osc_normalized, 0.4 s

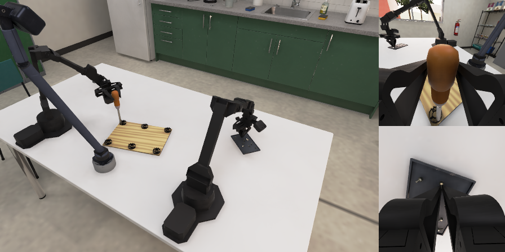R 525 -481 775, 0 0 -100, 95 -32 0, 2. L 274 150 943, -34 -93 -13, -94 34 0, 37. Camera -491 -757 1633, 68 40 -62, 52 -86 0

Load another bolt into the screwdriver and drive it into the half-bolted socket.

[0.000, 0.000, 0.000, 0.000, 0.000, 0.000, 1.00, -0.003, 0.001, -0.009, 0.000, 0.000, 0.000, 0.02]
